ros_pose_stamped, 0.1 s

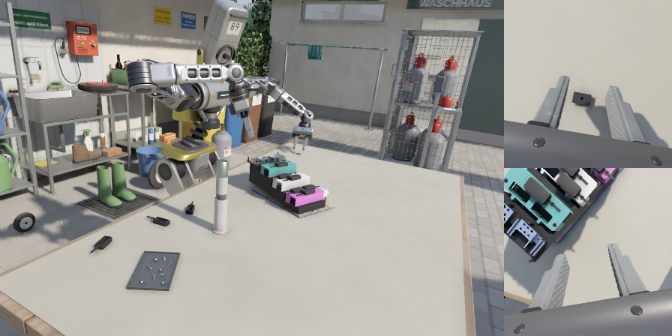R 384 -237 258, 29 17 -94, 50 -86 0, 45. L 296 478 42, 13 -69 -71, -98 -20 0, 42. Base. Camera 960 -1260 526, -46 83 -32, 86 50 7
right_pose: {position: {x: 0.3835, y: -0.2371, z: 0.2583}, orientation: {x: -0.951, y: -0.256, z: -0.165, w: 0.045}}
right_gripper: {position: 0.0447}
left_pose: {position: {x: 0.2959, y: 0.4776, z: 0.0423}, orientation: {x: 0.716, y: -0.586, z: 0.292, w: 0.242}}
left_gripper: {position: 0.0420}
base: {forward: 0.0000, left: 0.0000, turn_left: 0.000}

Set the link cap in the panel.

right_pose: {position: {x: 0.3836, y: -0.2371, z: 0.2583}, orientation: {x: -0.951, y: -0.256, z: -0.165, w: 0.045}}
left_pose: {position: {x: 0.2969, y: 0.4773, z: 0.0322}, orientation: {x: 0.717, y: -0.584, z: 0.293, w: 0.242}}
left_gripper: {position: 0.0365}
base: {forward: -0.0001, left: 0.0000, turn_left: 0.000}
